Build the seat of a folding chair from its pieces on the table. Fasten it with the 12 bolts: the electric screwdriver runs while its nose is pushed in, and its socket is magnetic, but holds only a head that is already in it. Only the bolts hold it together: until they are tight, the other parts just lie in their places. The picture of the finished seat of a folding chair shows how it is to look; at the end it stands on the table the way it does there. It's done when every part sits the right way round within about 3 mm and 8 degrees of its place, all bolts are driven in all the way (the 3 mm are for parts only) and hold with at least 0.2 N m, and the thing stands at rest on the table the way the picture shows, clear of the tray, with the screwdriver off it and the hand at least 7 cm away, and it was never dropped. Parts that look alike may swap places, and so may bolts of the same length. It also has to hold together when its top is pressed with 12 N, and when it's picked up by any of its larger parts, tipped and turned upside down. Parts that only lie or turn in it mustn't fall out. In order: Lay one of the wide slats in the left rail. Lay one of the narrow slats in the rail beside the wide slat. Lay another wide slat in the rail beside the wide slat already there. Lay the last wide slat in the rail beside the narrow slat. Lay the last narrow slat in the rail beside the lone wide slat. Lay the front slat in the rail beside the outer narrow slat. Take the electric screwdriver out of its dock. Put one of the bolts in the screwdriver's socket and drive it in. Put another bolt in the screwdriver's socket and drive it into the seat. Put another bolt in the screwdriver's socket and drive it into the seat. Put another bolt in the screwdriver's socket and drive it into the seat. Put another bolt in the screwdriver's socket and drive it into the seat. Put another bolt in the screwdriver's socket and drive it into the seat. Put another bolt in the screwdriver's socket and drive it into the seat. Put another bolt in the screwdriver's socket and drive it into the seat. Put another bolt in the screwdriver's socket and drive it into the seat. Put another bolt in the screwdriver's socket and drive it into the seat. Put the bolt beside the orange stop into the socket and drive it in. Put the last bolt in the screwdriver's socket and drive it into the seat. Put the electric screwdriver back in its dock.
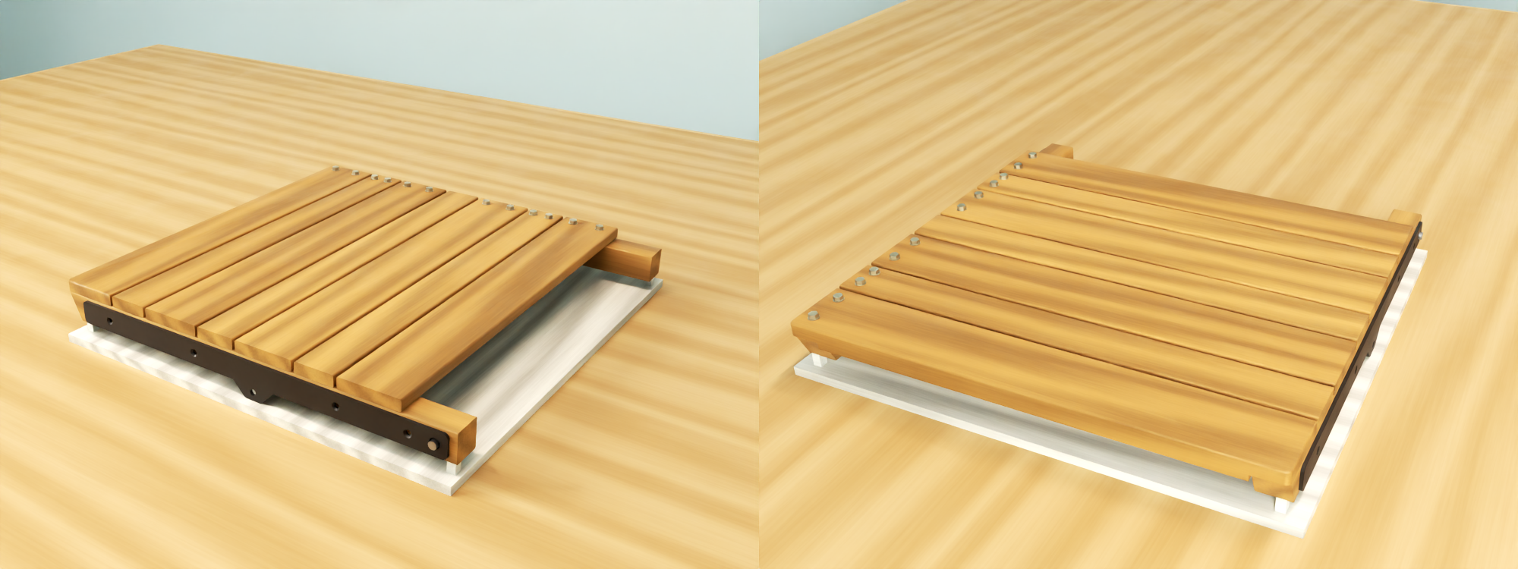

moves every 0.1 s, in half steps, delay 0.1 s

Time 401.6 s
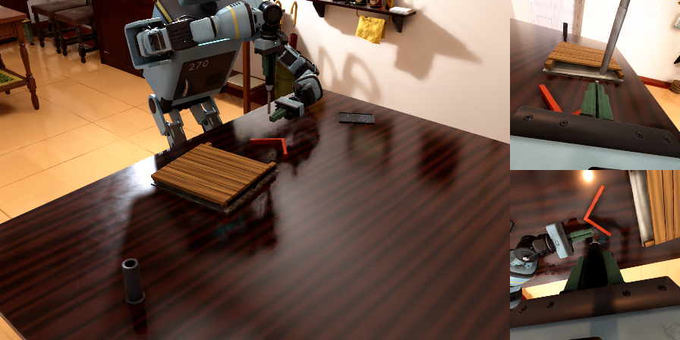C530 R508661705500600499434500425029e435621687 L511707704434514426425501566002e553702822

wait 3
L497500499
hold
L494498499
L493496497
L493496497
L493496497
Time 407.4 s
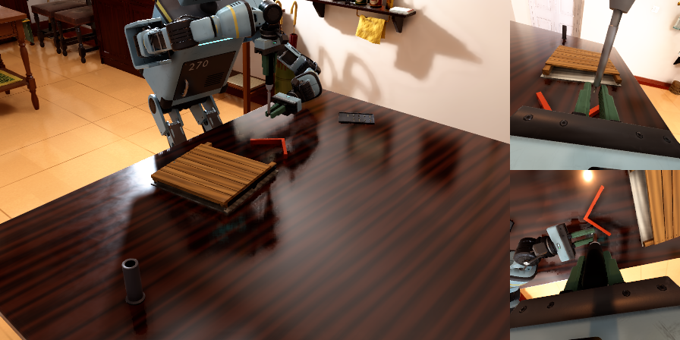C530 R508661705500600499434500425029e435621687 L508702704434514426425501566011e554700821

L501502502
L506500506
R502498499 L512500511503500501500
R499496498 L523502521510498505500
R493494493e495488503 L534504526519496511500
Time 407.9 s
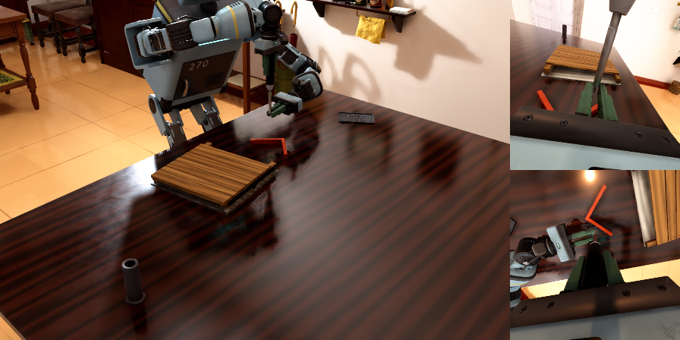C530 R509661705502600501434502425029e435621687 L510702705434514426425499566011e555699822

R482490488 L542504528533492517500
R476486485 L541504526543490522500
R463490472 L546502523552486526500e538438518
R451498461 L549506523557482529500
R441502453 L550506525560478530500
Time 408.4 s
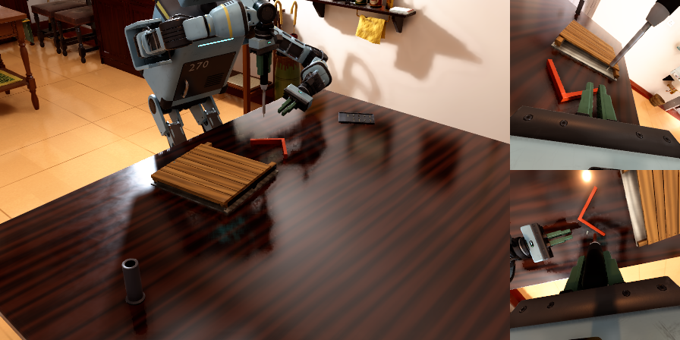C530 R502659700500600499434500425029e430619685 L522703712437529428423462551009e562689828

R436502449 L548508526560476530500
R431500445 L549504523556474528500
R429500446 L547506522552474526500
R428500449 L549508523554470524500
R430500450 L552510526555466526500
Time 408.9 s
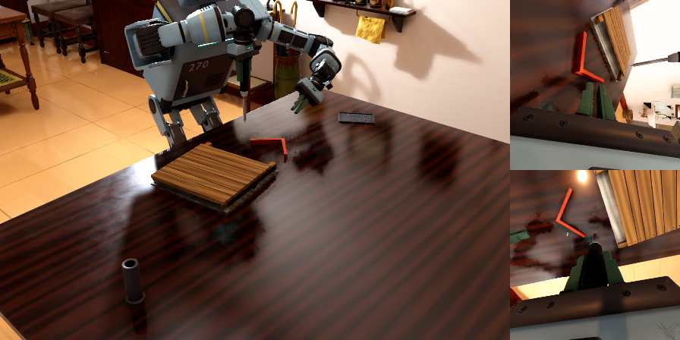C530 R484660685501600499434500425029e411622676 L535705719443550435432426503009e569676831

R428504449 L554510524554462524500
R429508446e427510490 L551512524553460523500e510460501
R428508444 L551510524552458521500
R431506445 L552510526552456521500
R431508445 L552512526551454519500
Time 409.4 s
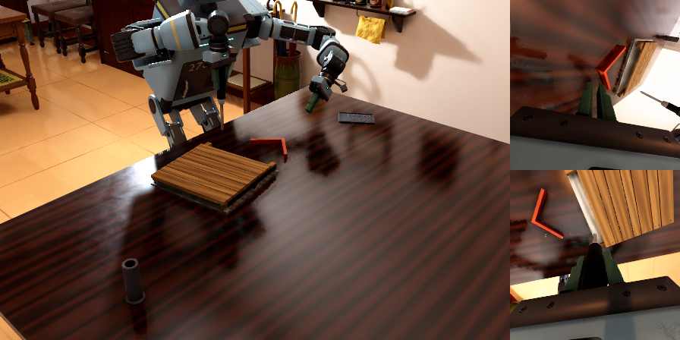C530 R462662669500600499434500425029e388627672 L550708726453570446464430439009e572664833

R431506445 L550514525549452516500
R430506448 L547512524545452514500
R430508450 L547508524541452512500
R430510448 L551508524541448512500
R429510446e446510512 L554510524540444510500
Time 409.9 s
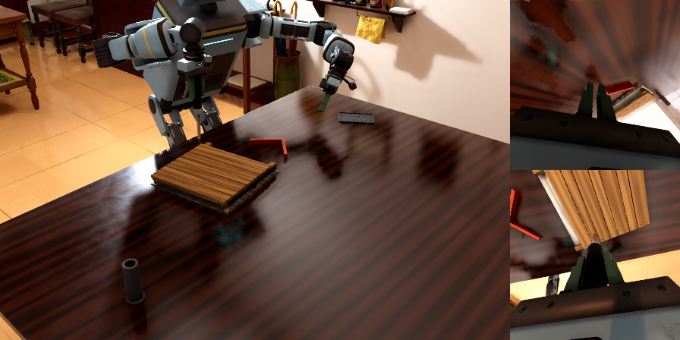C530 R443665655500600499434500425029e372632673 L564710733465585460509460409009e573658832

R427510447 L554510524540442507500
R430510450 L551510524539442505500
R438516457 L546510523534444504500e501480487
R450524463 L544512524533444503500
R466526474 L550510525531440499500
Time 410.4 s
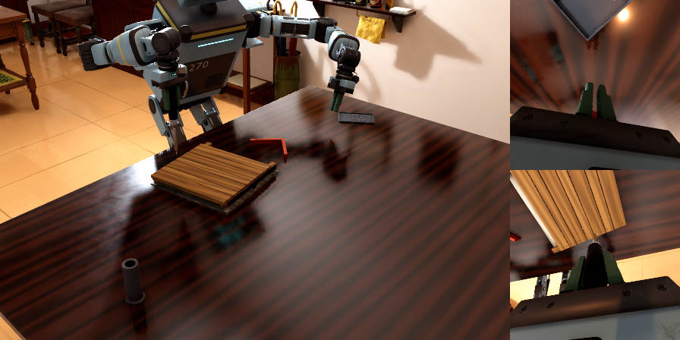C530 R427669643500600499434500425029e362635676 L576713739477594473554490417009e573655829

R481524486 L551510527529438498500
R491516494 L553510530528436496500
R497508499 L555510529527436494500
L554512527525436491500
L549518523522438490500
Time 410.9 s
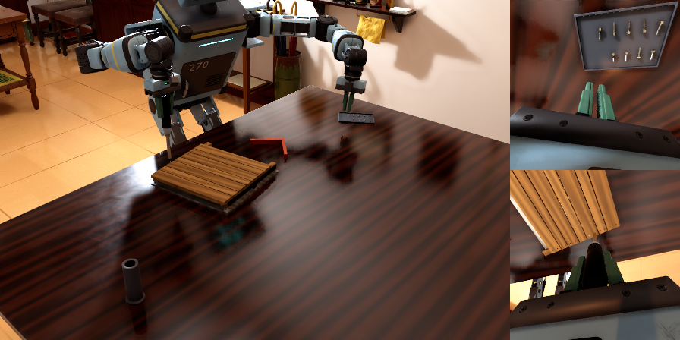C530 R423674640500600499434499425029e359637676 L592716747492599492594504467009e573652825

L540524522518448491500
L531532518512462492500e498500487
L518534510506478494500
L508530505503490498500
L501524502
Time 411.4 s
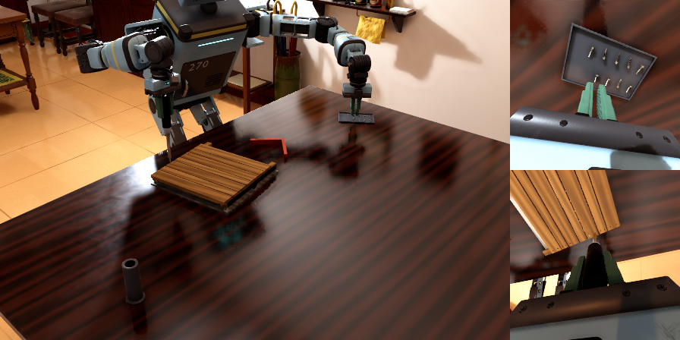C530 R423674640500600499434500425029e359637677 L599723751499600500600501497009e573652822

L500514500
hold
hold
hold
hold
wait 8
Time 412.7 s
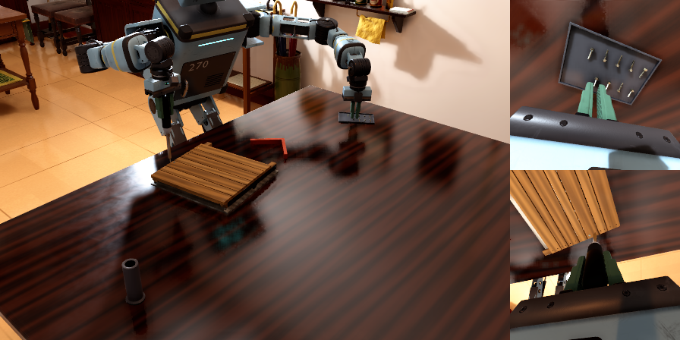C530 R423674640500600499434500425029e359637677 L599726751499600501600501498009e572654821

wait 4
R500506500
R500512500
R497512499
R497510499
R498508501
R500506500
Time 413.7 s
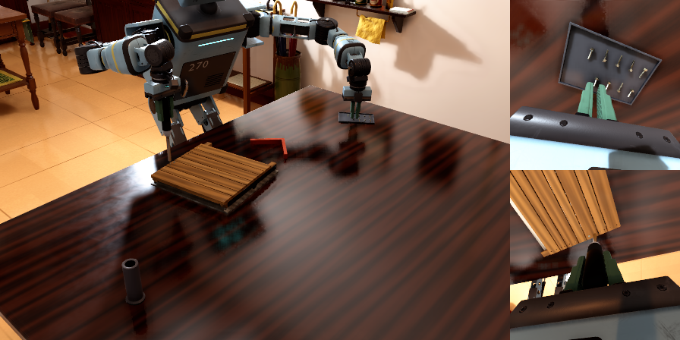C530 R423677640500600499434500425029e358638677 L599726751499600501600501498009e572654821

R500504500
hold
hold
R500500500
hold
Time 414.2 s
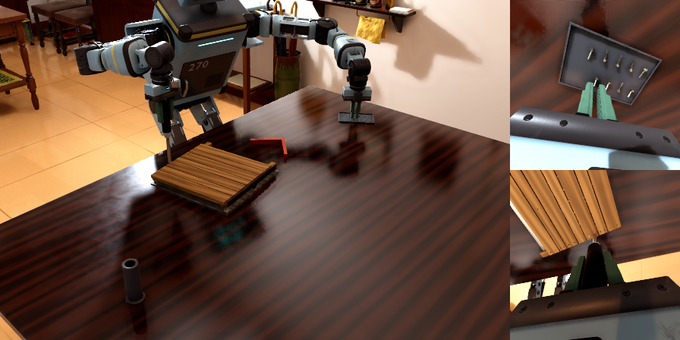C530 R423678640500600499434500425029e358639677 L599726751499600501600501498009e572654821

R500502500
hold
R500502500
hold
R500500500
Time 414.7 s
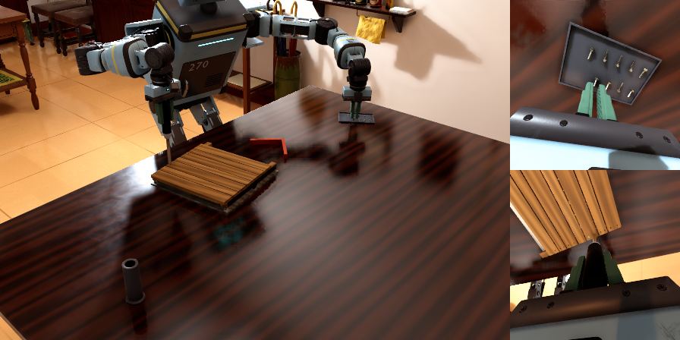C530 R423679640500600499434500425029e358639677 L599726751499600501600501498009e572654821

R500500500
R500502500
hold
R500502500
hold
R500504500
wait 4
L500500500
hold
Re515582490
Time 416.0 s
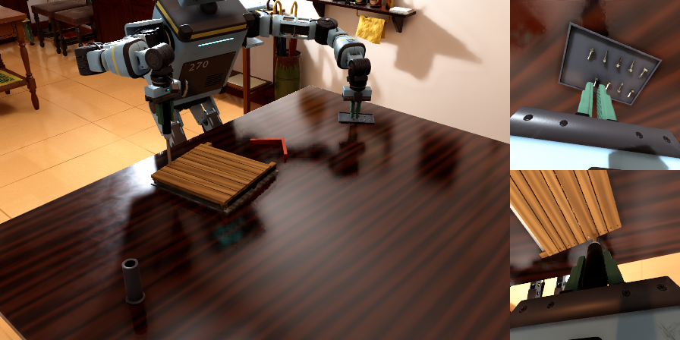C530 R423679640500600499434500425029e358639677 L599726751499600501600501498009e572654821

hold
R497502499
R497508499 L501496497499500498500
R498508501
R500508500
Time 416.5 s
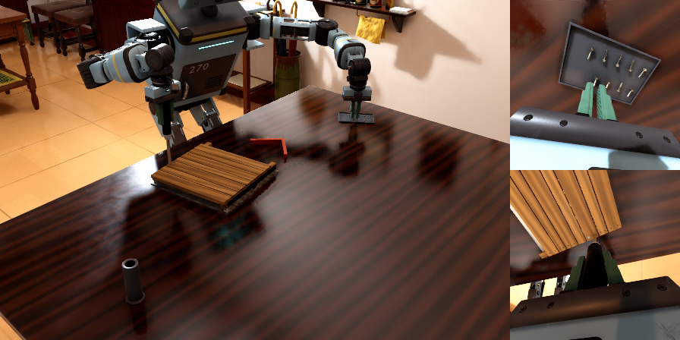C530 R423680640500600499434500425029e359649675 L599726751500600500600500498009e573655822

hold
hold
R500508500
hold
Re502514499
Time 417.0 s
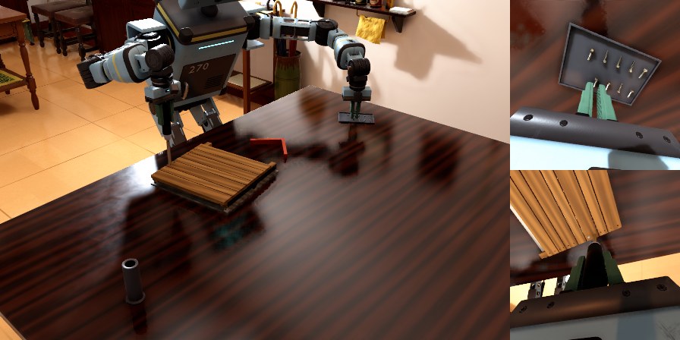C530 R423680640500600499434499425029e359650675 L599726751500600501600500498009e573655822

R500510500
hold
hold
R500510500
hold
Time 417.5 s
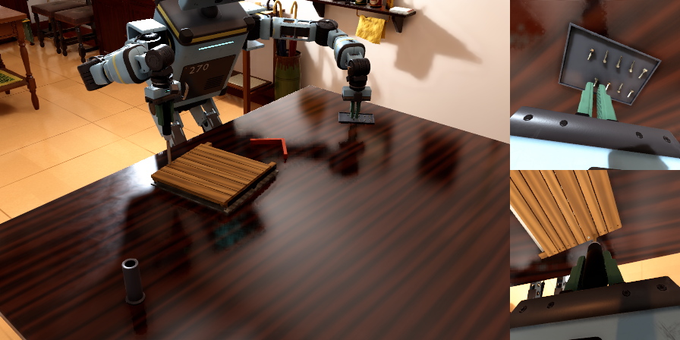C530 R423680640500600499434499425029e360651675 L599726751500600500600500498009e573656822

R500510500
hold
R500510500
R500512500
hold
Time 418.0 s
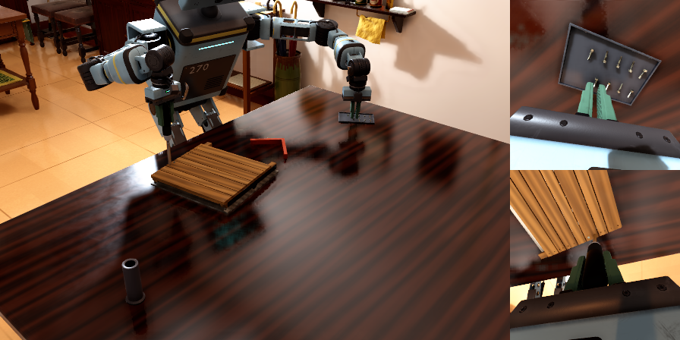C530 R423681640500600499434499425029e360651675 L599726751500600501600500498009e573656822

hold
hold
hold
R500512500
hold
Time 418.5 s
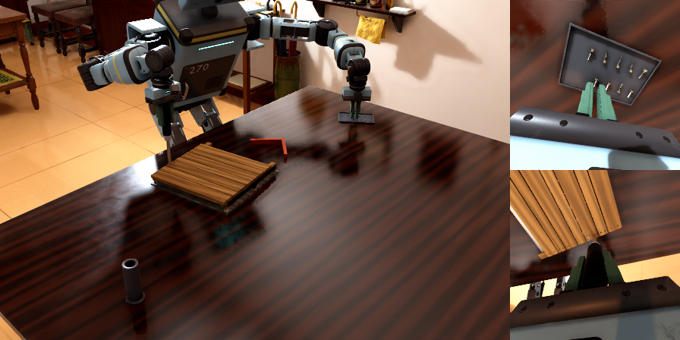C530 R423681640500600499434499425029e360651675 L599726751500600501600500498009e573656822

hold
hold
hold
hold
hold
